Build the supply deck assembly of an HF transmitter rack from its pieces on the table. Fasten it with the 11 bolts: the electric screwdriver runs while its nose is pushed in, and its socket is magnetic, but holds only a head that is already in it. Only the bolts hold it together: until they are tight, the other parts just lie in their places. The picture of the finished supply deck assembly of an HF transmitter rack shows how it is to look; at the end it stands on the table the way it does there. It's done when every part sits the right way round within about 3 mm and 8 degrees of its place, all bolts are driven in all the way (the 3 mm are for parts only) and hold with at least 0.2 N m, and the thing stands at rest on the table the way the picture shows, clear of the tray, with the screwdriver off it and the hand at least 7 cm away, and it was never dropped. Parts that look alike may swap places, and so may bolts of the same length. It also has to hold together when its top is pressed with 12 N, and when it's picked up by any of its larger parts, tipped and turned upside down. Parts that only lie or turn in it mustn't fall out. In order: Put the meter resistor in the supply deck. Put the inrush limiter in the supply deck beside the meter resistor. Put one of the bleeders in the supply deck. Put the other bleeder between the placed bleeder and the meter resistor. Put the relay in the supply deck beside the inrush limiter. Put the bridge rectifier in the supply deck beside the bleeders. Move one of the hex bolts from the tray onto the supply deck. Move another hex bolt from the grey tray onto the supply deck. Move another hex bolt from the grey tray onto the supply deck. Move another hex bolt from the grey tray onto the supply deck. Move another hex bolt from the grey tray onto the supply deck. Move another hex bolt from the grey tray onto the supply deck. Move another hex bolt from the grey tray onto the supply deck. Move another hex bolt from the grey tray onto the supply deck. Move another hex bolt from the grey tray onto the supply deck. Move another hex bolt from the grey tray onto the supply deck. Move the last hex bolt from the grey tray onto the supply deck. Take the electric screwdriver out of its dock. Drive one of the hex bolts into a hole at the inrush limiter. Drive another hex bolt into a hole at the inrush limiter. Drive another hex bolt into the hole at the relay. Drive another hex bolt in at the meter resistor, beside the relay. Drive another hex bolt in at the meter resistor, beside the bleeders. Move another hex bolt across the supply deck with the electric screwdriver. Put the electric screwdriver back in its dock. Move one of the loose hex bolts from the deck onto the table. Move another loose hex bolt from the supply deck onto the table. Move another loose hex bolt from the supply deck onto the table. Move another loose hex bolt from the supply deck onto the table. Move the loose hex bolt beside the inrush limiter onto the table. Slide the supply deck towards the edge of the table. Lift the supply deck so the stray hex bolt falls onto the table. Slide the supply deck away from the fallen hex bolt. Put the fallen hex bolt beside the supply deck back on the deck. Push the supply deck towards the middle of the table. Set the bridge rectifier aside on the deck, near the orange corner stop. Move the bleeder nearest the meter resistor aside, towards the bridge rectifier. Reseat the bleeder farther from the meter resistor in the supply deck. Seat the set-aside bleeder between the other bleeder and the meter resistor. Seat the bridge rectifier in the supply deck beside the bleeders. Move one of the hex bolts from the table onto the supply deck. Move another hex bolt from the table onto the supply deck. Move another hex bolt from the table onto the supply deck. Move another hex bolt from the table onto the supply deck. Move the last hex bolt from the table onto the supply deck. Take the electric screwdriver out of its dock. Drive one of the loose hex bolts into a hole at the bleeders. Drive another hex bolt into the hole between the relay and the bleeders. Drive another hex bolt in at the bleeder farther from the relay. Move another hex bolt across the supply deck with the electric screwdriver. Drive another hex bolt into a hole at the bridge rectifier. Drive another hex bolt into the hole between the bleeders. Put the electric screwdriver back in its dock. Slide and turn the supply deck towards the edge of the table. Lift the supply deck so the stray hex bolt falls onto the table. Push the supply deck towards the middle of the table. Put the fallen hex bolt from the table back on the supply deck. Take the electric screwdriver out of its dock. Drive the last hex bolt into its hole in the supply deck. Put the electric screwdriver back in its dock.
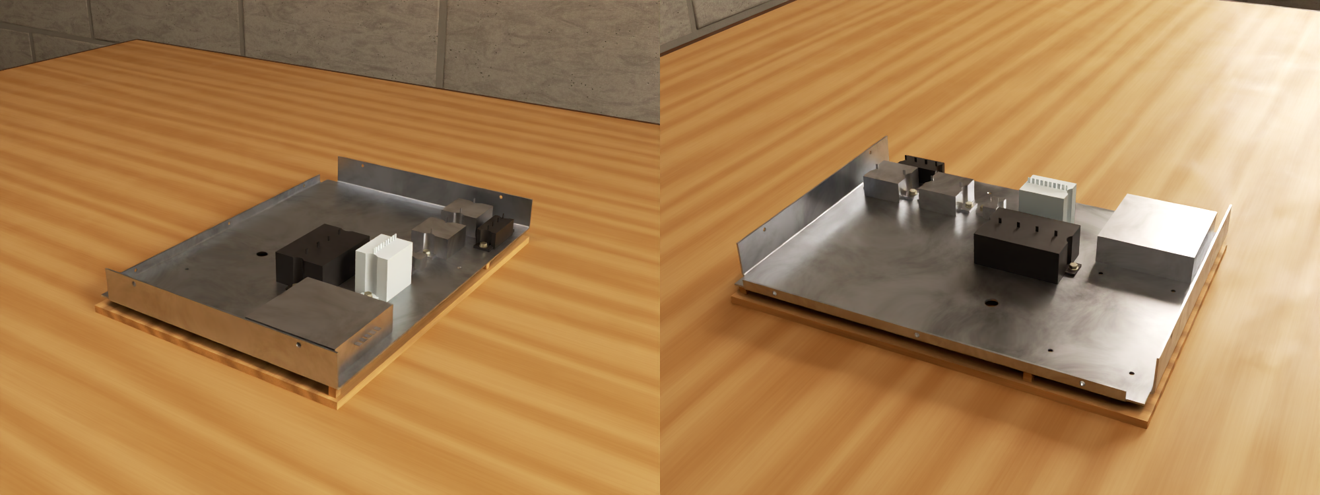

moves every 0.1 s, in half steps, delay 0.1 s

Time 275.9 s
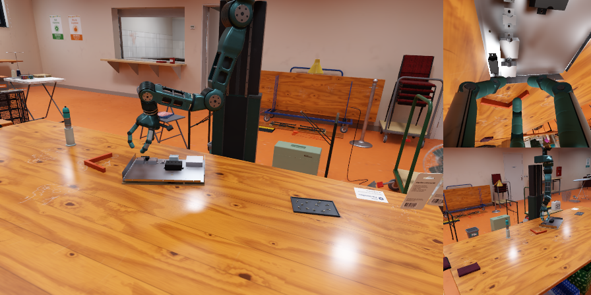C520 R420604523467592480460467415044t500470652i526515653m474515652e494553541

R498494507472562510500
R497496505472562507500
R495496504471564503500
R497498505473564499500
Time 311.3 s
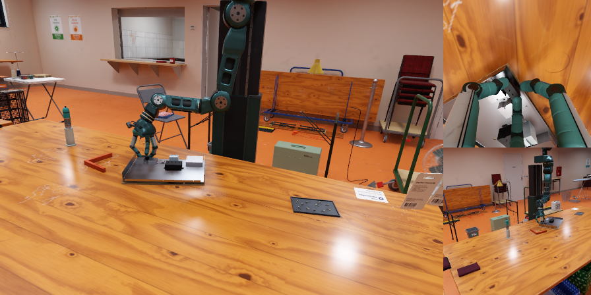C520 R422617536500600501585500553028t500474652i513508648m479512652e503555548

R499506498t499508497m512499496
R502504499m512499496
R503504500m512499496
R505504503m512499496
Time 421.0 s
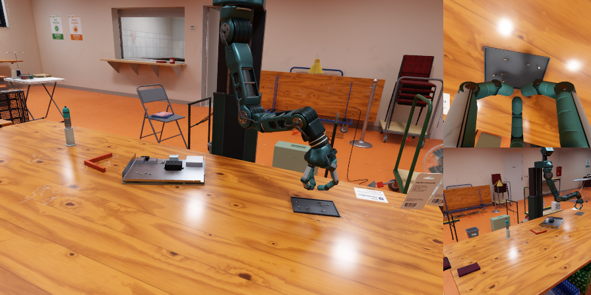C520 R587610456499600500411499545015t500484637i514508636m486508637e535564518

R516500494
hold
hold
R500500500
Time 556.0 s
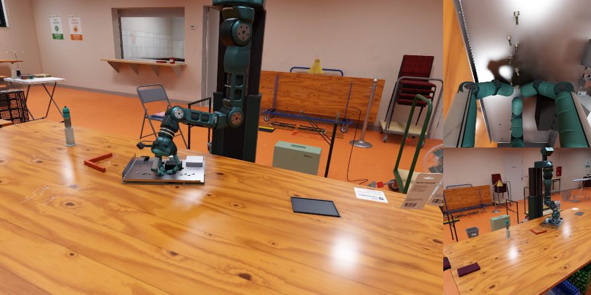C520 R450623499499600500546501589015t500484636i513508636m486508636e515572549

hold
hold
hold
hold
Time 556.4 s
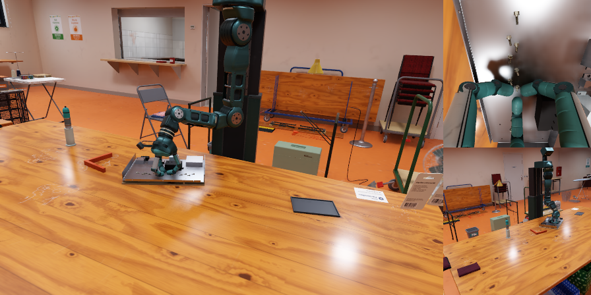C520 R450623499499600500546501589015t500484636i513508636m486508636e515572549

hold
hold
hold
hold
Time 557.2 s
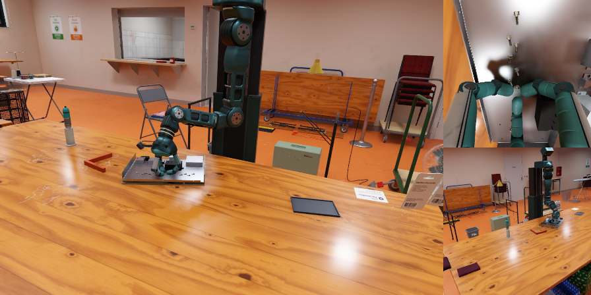C520 R450623499499600500546501589015t500484636i513508636m486508636e515572549

hold
hold
hold
hold
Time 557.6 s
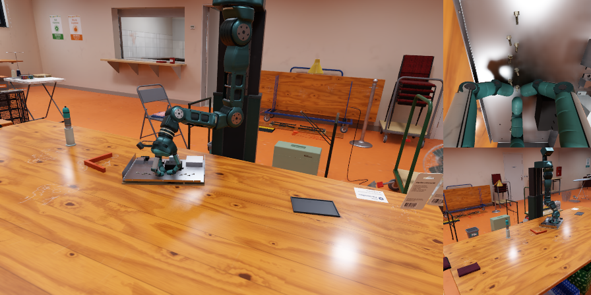C520 R450623499499600500546501589015t500484636i513508636m486508636e515572549

hold
hold
hold
hold
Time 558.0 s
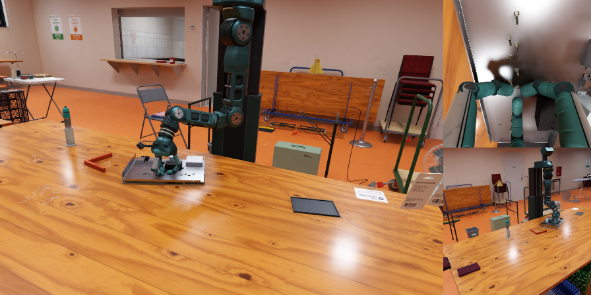C520 R450623499499600500546501589015t500484636i513508636m486508636e515572549

hold
hold
hold
hold
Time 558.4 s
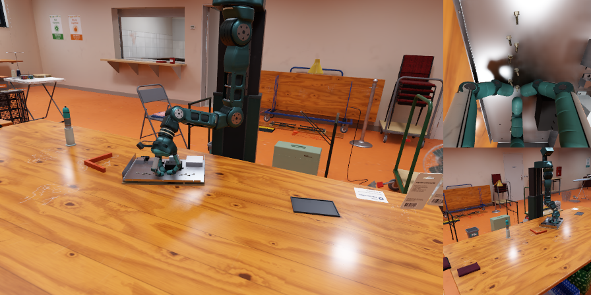C520 R450623499499600500546501589015t500484636i513508636m486508636e515572549

hold
hold
hold
hold
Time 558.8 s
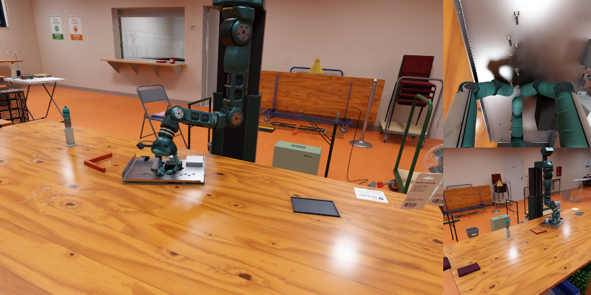C520 R450623499499600500546501589015t500484636i513508636m486508636e515572549

hold
hold
hold
hold
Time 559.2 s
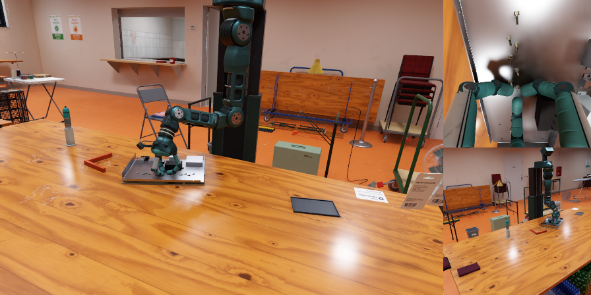C520 R450623499499600500546501589015t500484636i513508636m486508636e515572549

hold
hold
R500496500
R500492500
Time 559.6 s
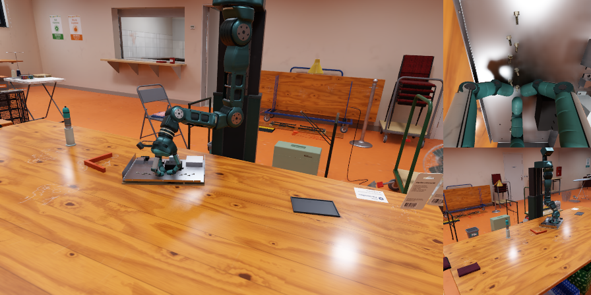C520 R450623499499600500546501589015t500484636i513508636m486508636e515572549

R500482500
R498470501
R500456500502500499500
R503444497502498499500t500498500i502501500m499501500
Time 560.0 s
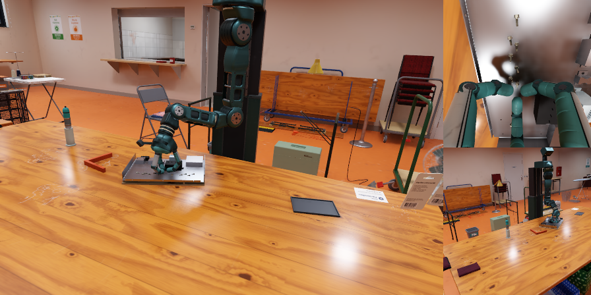C520 R450619499499600500546501589015t500484636i513508636m486508636e515572549

R512440490500494500500t500493500i507504500m494504500
R522438479500488500500t500487501i511507500m489506500
R537440464502482499500t500485502i514508503m486508503
R549444449500476497500t500486508i516509511m484509511
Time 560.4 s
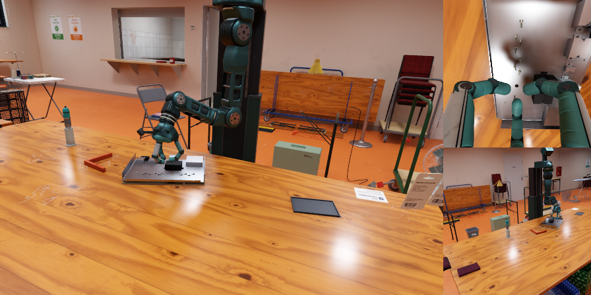C520 R453607497499600500542501591028t500477637i519511636m481511636e513572547

R557450437499472498500t500486513i514508514m486508514
R562452430500468500500t500491511
R566454429502468499500
R565452431500468497500
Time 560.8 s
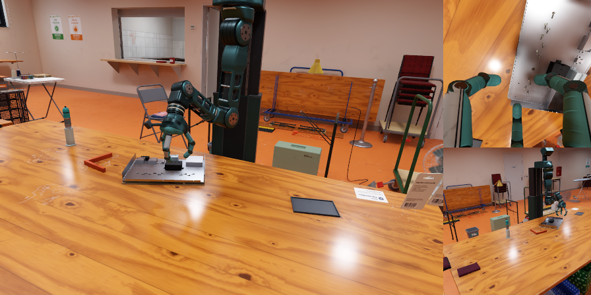C520 R464596485499600500523500597068t500459649i537521650m463521650e509571542

R562452430499468498500m500500501
R561452429499468498500t500499500
R561452429499468498500
R563450429499468498500t500499500
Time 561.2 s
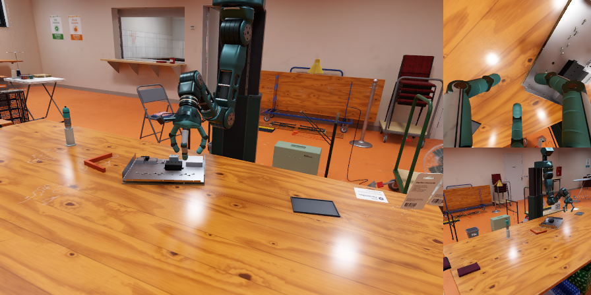C520 R477586470499600500500500600070t500458651i538522651m462522651e504569531

R565450431500468497500
R563450429500468497500
R562452430499468498500
R562454433499468498500
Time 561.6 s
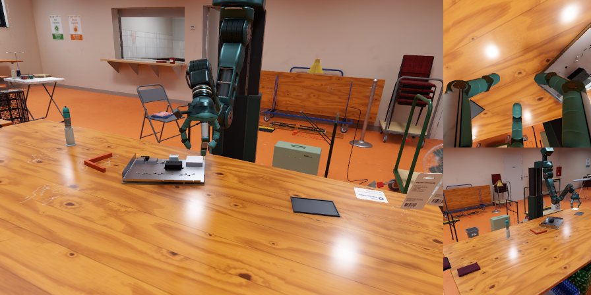C520 R491575455499600500477500597070t500457651i538522651m462522651e503564516

R555460441500472500500
R546464449500476500500
R533474465499484498500
R521482478499490498500
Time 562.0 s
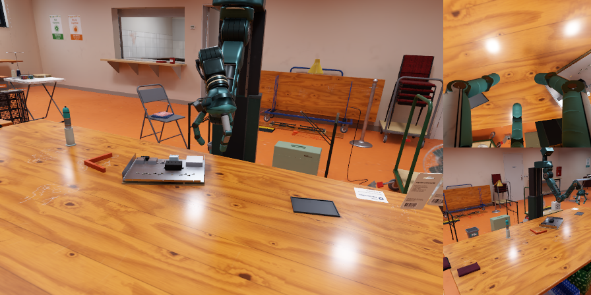C520 R502567442499600500457499590070t500457651i538522651m462522651e505557502

R509490490
hold
hold
hold
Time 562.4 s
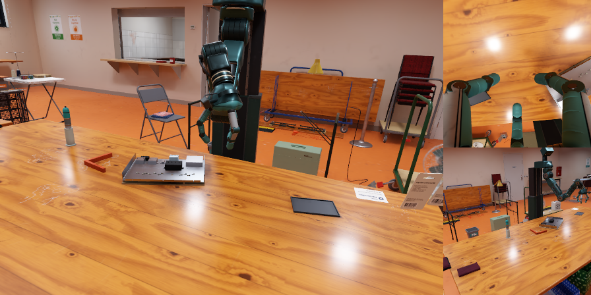C520 R505564439500600500453500588070t500457651i538522651m462522651e505555498

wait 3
B499500498
R493500501 B495500492
R484500503500502500500 B490500484
R474498506500506500500 B484500475
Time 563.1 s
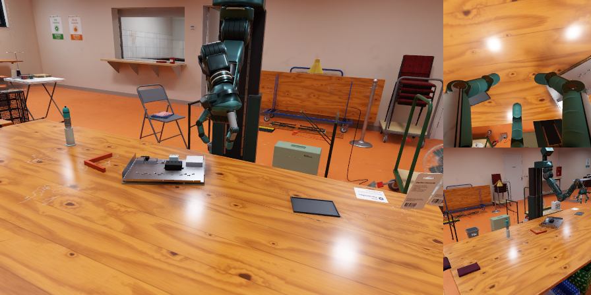C520 R504564440500600500454500589070t500457651i538522651m462522651e505555500

R468498508500508500500 B479501467
R464498509500508500500 B474501459
R466498510498506501500 B470501453
R469498510498506501500 B466502447
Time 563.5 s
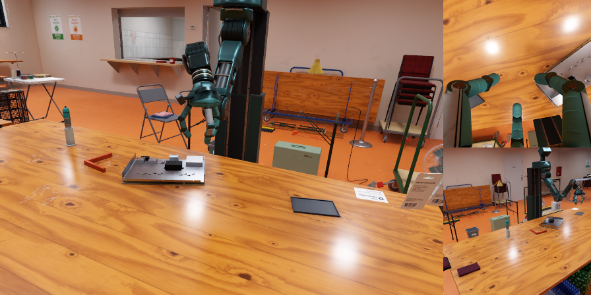C520 R488564451500600500467500594070t500457651i538522651m462522651e497555510

R473498512500506500500 B462502439
R473500515500508500500 B459503434
R477498514500506500500 B455503429
R479498512500506500500 B452503425
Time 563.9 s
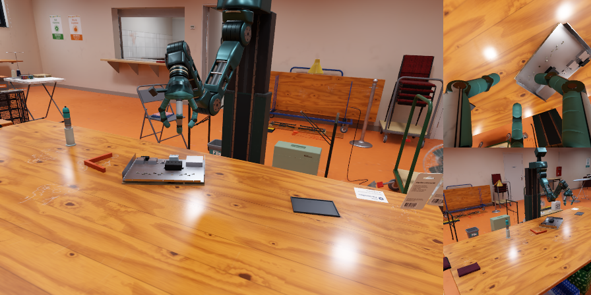C520 R466564476500600500488500599070t500457651i538522651m462522651e489555531

R483498511 B450504422
R487500513498504501500 B449504418
R491500510 B447504417
R495500507500502500500 B446504417
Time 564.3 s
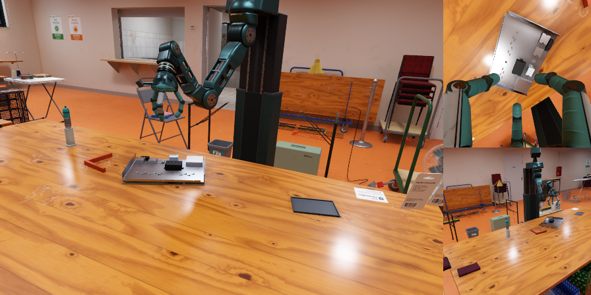C520 R449564514500600500515500599070t500457651i538522651m462522651e486555561

R497498505 B446505415
B446505415
R500500500 B447504418
R503500495 B448504420
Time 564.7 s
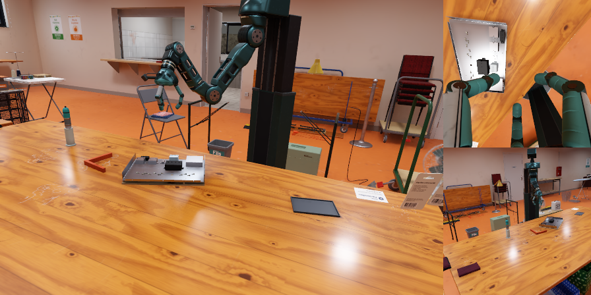C520 R444564557500600500540500592070t500457651i538522651m462522651e492555592

R505500491 B450504421
R504500489 B452504424
R504500486500498500500 B455504430
R506500482500496500500 B458503435
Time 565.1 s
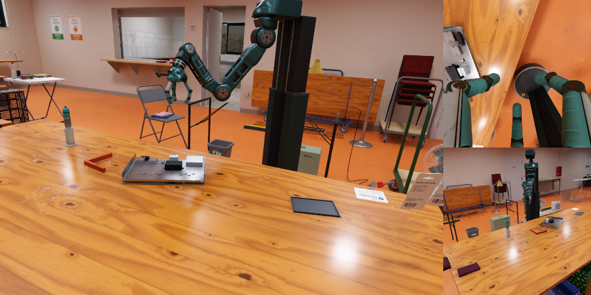C520 R451564593500600500560500580070t500457651i538522651m462522651e505555617

R506500476500494500500 B462503441
R505502472500494500500 B466503447
R504502473500494500500 B470502453
R504502471500494500500 B474502462
